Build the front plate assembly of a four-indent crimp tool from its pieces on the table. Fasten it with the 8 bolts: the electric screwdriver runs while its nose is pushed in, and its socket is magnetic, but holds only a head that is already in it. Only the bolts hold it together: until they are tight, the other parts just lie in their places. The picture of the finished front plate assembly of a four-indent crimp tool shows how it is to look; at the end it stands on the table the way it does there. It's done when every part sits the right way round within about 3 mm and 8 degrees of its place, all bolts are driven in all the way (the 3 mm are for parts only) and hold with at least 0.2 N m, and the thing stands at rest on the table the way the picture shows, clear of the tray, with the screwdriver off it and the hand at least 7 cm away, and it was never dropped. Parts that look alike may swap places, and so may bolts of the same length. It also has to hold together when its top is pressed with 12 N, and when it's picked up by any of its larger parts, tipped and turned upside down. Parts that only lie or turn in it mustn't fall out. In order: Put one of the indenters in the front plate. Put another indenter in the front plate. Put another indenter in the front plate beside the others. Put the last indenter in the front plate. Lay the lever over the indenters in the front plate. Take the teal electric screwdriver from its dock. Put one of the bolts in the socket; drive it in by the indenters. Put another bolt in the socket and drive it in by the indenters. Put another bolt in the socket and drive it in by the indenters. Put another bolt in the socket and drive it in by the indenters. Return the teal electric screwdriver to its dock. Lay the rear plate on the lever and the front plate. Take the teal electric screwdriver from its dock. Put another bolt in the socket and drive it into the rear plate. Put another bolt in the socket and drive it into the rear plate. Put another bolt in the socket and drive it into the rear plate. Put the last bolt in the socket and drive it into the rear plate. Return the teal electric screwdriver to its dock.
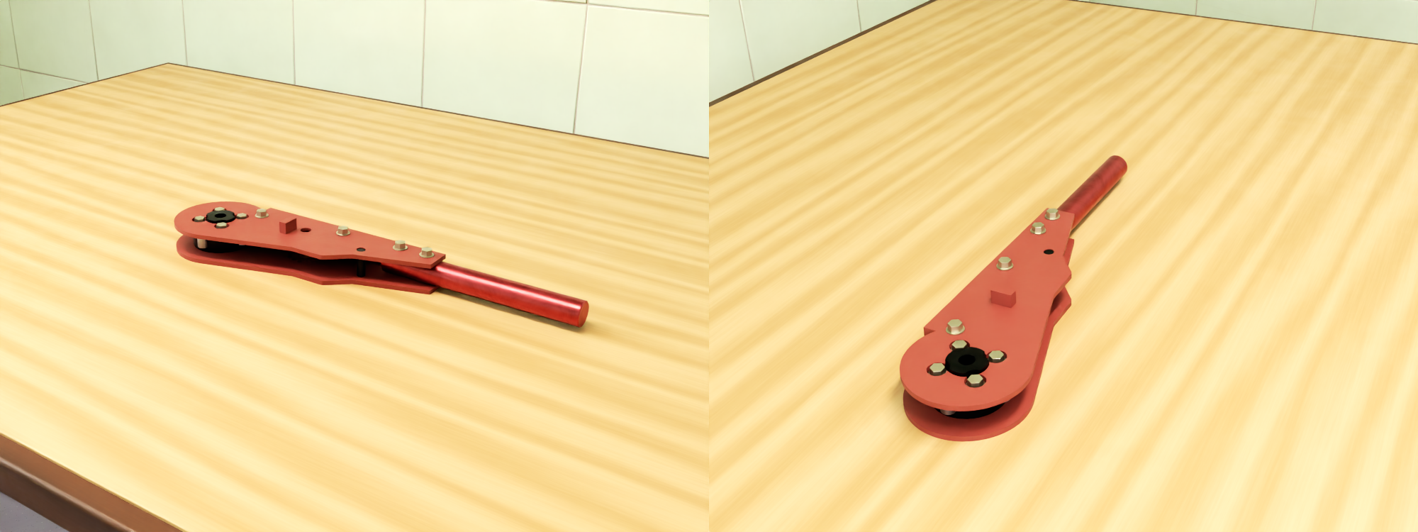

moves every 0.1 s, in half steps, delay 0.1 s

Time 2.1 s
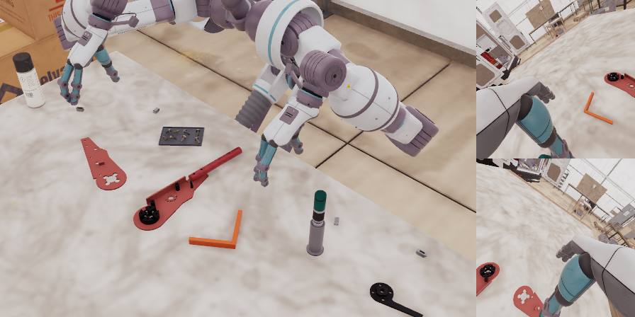C541 R395714576500600499428500430119t521487652i530630654m506630655e359722674 L520727507500600500572500570119t521513652i530370654m506370654e617747558

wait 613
R500498500 L500498500
R500490500 L500490500
R501480502e503482501 L500480500
R501468502 L501470502
R503460501e506462504 L501462502e501462504
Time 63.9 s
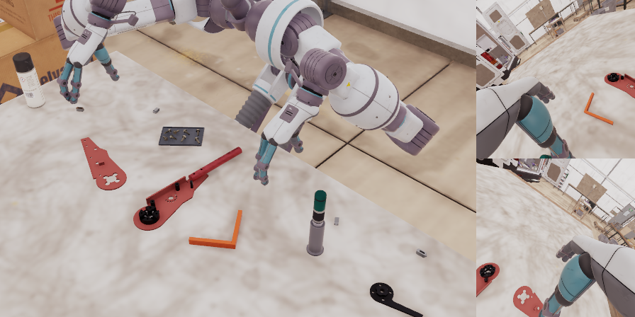C541 R395712576500600500428500430119t521487652i530630654m506630655e359721673 L520725507500600500572500570119t521513652i530370654m506370654e617745558

R503456501e508458505 L501456502e502456506
R500442500e511446507 L502442499e503442507
R500440500e512446504 L500440500e503438507
R500434500498500501500e512440504 L500434500498500501500e503432507
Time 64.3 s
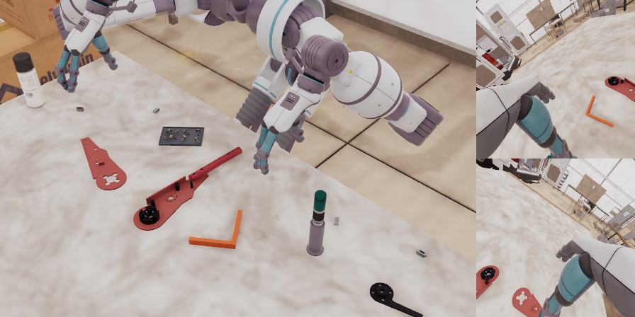C541 R395702576500600499429500430119t521487652i530630654m506630655e360712674 L520715507500600500572500570119t521513652i530370654m506370654e618735558

R500428500e513434506 L500428500e503426507
R500424500e515430505 L500422500e502420510
R501418502e517426504 L500418500e500416511
R501416502e519424506 L500416500e501414513
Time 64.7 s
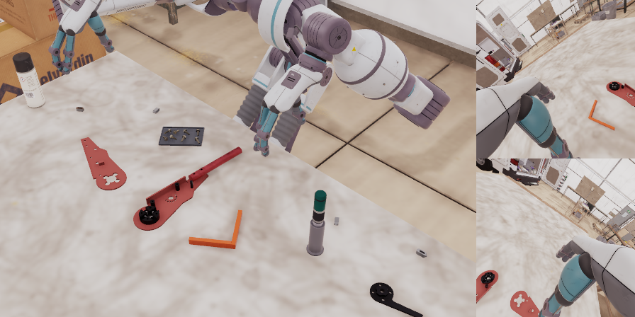C541 R395685576500600499429499430119t521487652i530630654m506630655e362694674 L520699507499600499572501570119t521513652i530370654m506370654e620715558

R501414502e524424508 L500416500e499414515
R500416500e527424509 L501416502e501414519
R500418500499500503500e530426512 L501420502499500503500e500416522
R503422501e536430516 L501422502e501418525
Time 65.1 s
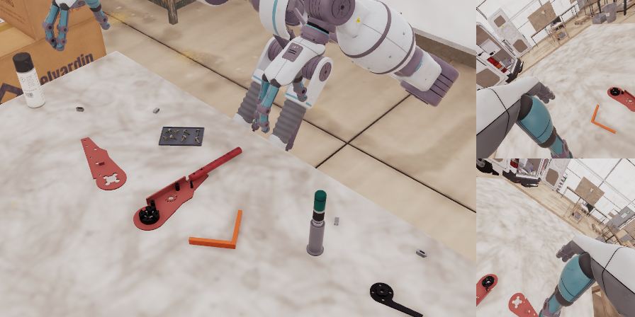C541 R395668576500600499429499430119t521487652i530630654m506630655e364678674 L520681507499600499572501570119t521513652i530370654m506370654e622696558

R503428501e542434520 L502428499e501420525
R503436501e547442523 L502434499e502422527
R500444500e555450526 L500446500e502428527
R497454499e560460529 L498454501e502434527
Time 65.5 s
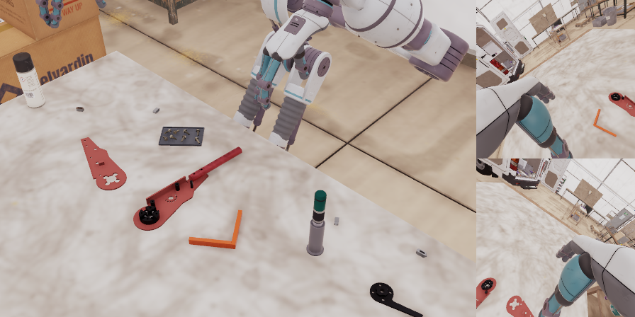C541 R395653576499600498429498430119t521487652i530630654m506630655e366665675 L521667507499600499572502570119t521513652i530370654m506370654e625679561

R497466499e564472529 L497466499e502444527
R499480498501500497500e568486528 L499476498502500499500e500454523
R497492497e569500525 L499488496e498466522
R496504495e569512523 L499498496501500497500e496480519
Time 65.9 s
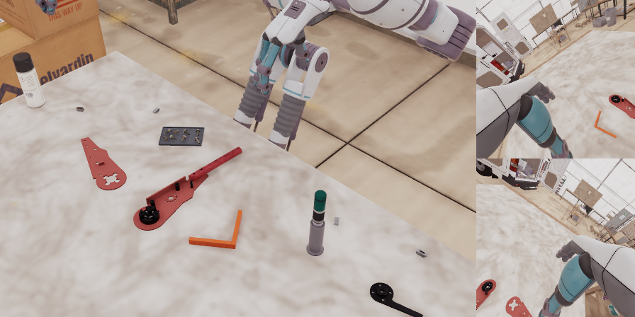C541 R395647576499600499429499430119t521487652i530630654m506630655e368661675 L520661507499600500572501570119t521513652i530370654m506370654e627670562

R497510497e564516523 L497508497e493494515
Re555510522 Le492502512
Re546500521 Le492502512
Re539496517
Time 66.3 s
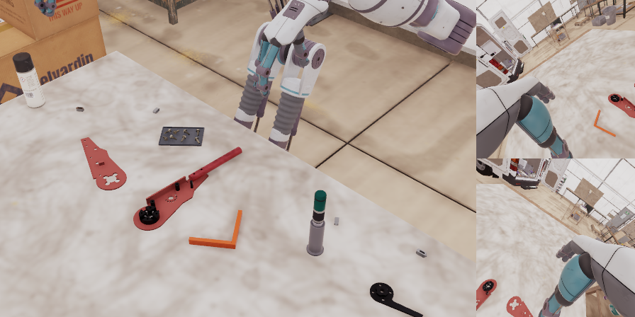C541 R395648576500600499429499430119t521487652i530630654m506630655e373663676 L520661507500600500572500570119t521513652i530370654m506370654e626668564

Re527498513 Le497502508
R500502500
R497506499502500499500
R497500499
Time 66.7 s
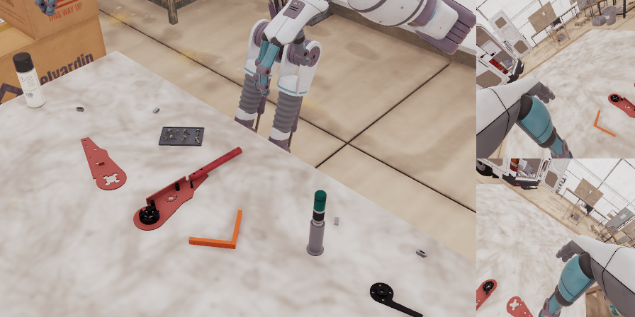C541 R395649576500600499429500430119t521487652i530630654m506630655e377664678 L520662507500600501572500570119t521514652i530370654m506370654e626668565

hold
hold
R503496503
hold
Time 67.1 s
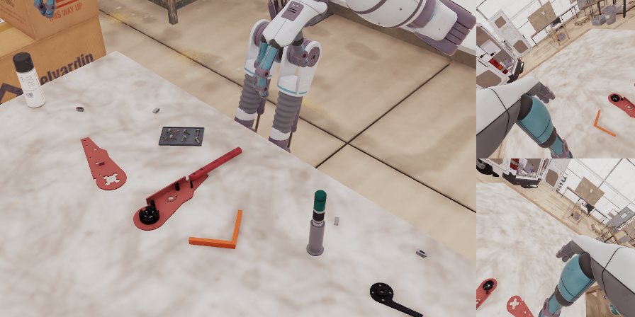C541 R394648576500600500429500430119t521487652i530630654m506630655e377663678 L520661507500600500572500570119t521513652i530370654m506370654e626668565

hold
hold
hold
hold
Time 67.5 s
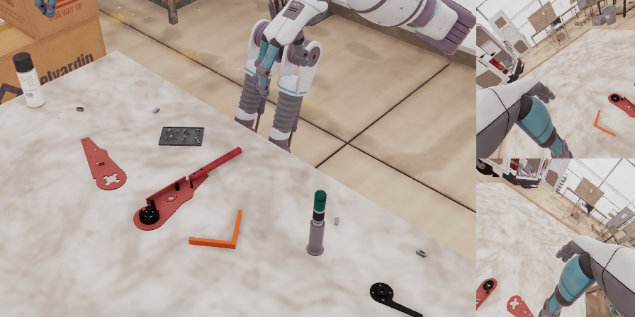C541 R395648576500600500429500430119t521487652i530630654m506630655e377663678 L520661507500600500572500570119t521513652i530370654m506370654e626668565

hold
hold
hold
hold
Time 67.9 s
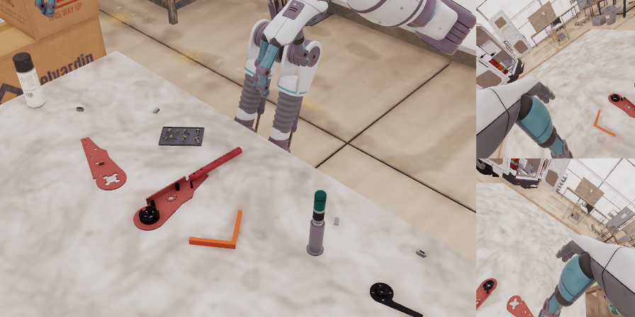C541 R395648576500600500429500430119t521487652i530630654m506630655e377663678 L520661507500600500572500570119t521513652i530370654m506370654e626668565

hold
hold
hold
hold
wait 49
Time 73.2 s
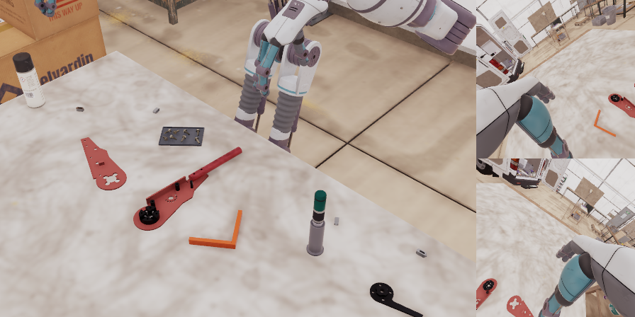C541 R395648576500600500429500430119t521487652i530630654m506630655e377663678 L520661507500600500572500570119t521513652i530370654m506370654e626668565

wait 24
B500501500
B500504500
B500508500
B500512500
B500516500
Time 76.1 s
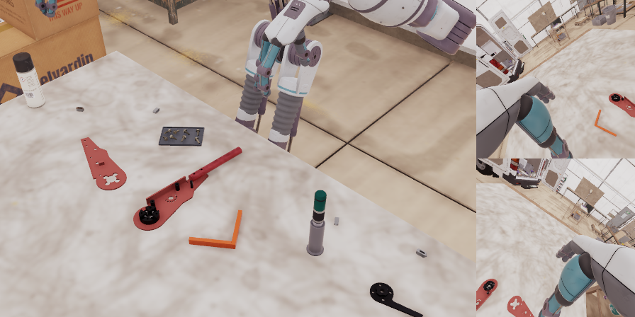C541 R396648574500600499429500430119t521487652i530630654m506630655e379663676 L521661505500600500572500570119t521514652i530370654m506370654e628668563

B500520500
B500524500
B500528500
B500531500
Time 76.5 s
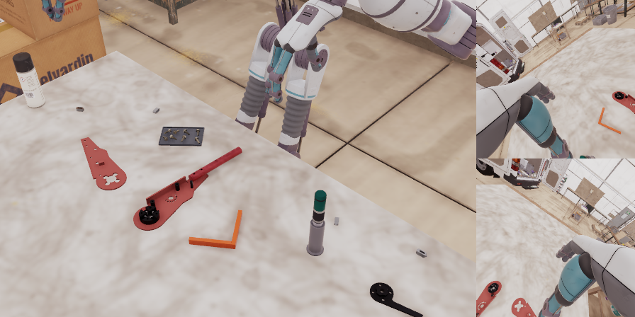C541 R402648568500600500429500430119t521487652i530630654m506630655e383663671 L527661499500600500572500570119t521513652i530370654m506370654e632668558

B500533500
B500535500
B500537500
B500539501
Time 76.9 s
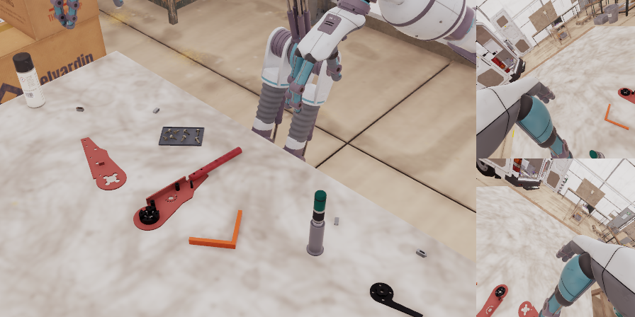C541 R413648557500600500429500430119t521487652i530630654m506630655e395663659 L538661488500600500572500570119t521514652i530370654m506370654e644668546

B500540501
B500541500
B500541500
B500541500
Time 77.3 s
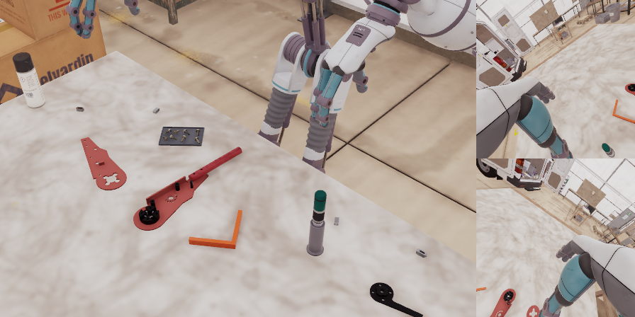C541 R425648545500600500429500430119t521487652i530630654m506630655e407663647 L550661476500600500572500570119t521513652i530370654m506370654e656668534

B500540500
B500538500
B500536500
B500535500
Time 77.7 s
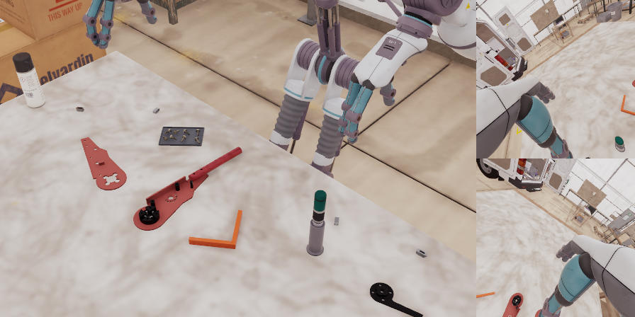C541 R436648533500600500429500430119t521487652i530630654m506630655e418663636 L562661465500600500572500570119t521513652i530370654m506370654e667668523

B500533500
B500529500
B500526500
B500523500
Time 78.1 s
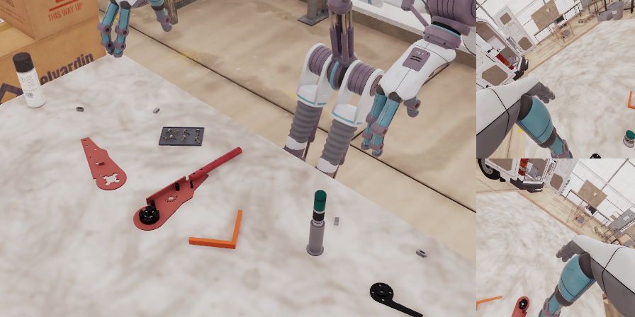C541 R444648525500600500429500430119t521487652i530630654m506630655e425663629 L569661456500600500572500570119t521513652i530370654m506370654e674668516

B500519500
B500514501
B500510501
B500507500
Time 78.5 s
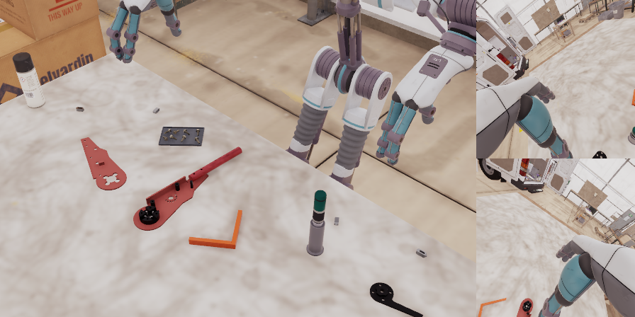C541 R450648519500600500429500430119t521487652i530630654m506630655e431663622 L575661451500600500572500570119t521513652i530370654m506370654e681668509

hold
hold
hold
hold
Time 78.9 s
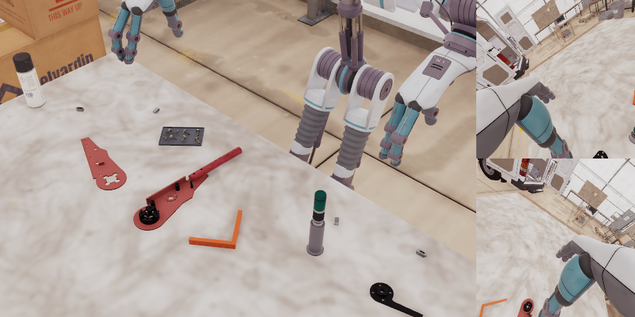C541 R450648519500600500429500430119t521487652i530630654m506630655e432663622 L575661451500600500572500570119t521513652i530370654m506370654e681668509

hold
hold
hold
hold
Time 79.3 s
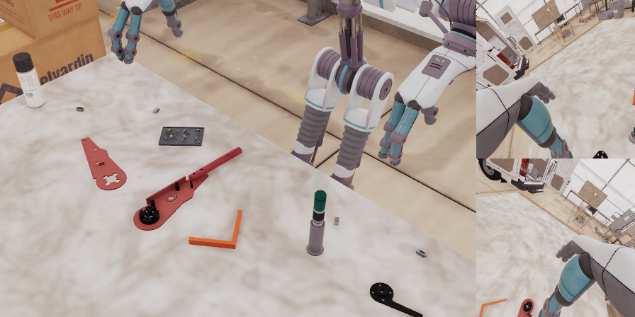C541 R450648519500600500429500430119t521487652i530630654m506630655e432663622 L575661451500600500572500570119t521513652i530370654m506370654e681668509

hold
hold
hold
hold
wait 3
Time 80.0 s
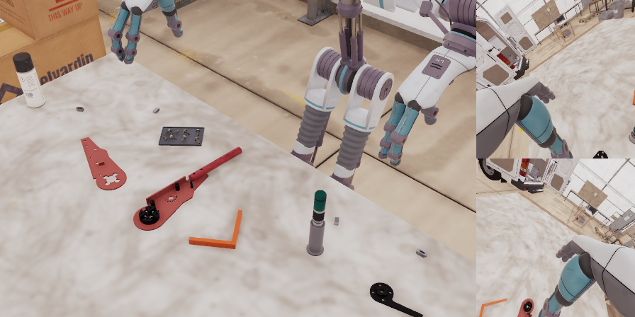C541 R450648519500600500429500430119t521487652i530630654m506630655e432663622 L575661451500600500572500570119t521513652i530370654m506370654e681668509

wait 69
Ri499500500m500498500
Ri497500500m500476498
Ri494500500m501446482
Ri493500499m502433454
Rm502452448
Rm502479463
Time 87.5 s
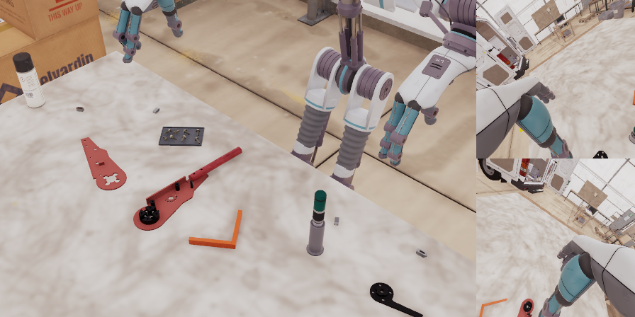C541 R450648519500600500429500430095t521486652i524628653m507575635e432663622 L575661451500600500572500570119t521513652i530370654m506370654e681668509

hold
Rm501498492
Rm500500494
Rm500500496
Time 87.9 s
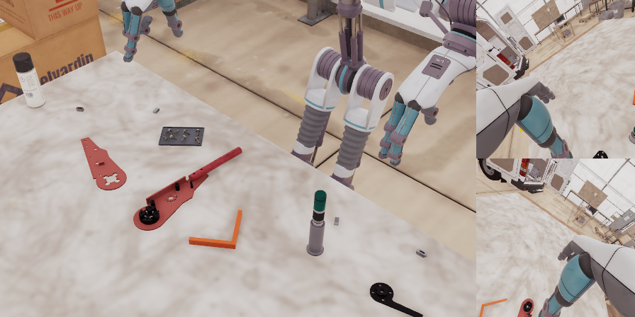C541 R450648519500600500429500430083t521486652i522625654m509554596e432663622 L575661451500600500572500570119t521513652i530370654m506370654e681668509

hold
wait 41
R498502501t500501500i499498500
R489506504t500505501i499494500e490490519
R478512509500498500500t500508501i500492500e478480538
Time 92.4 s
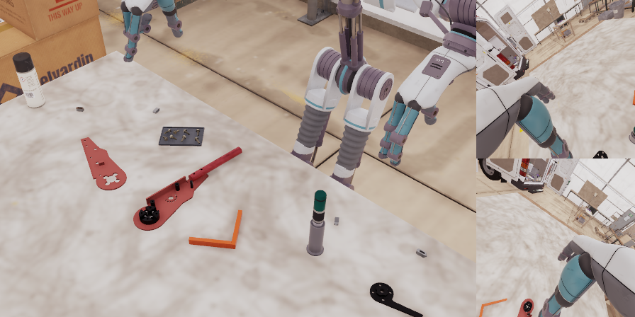C541 R449649519500600500429500430079t522488652i521619656m509555593e431662623 L575661451500600500572500570119t521514652i530370654m506370654e681668509

R469516514t500510501i500494499e472474551
R465522515500496500500t500510500i500495498e474480555
R463520516t500511500i500494499e474478557
R464520518499496498500t500511500i500492500e476480556
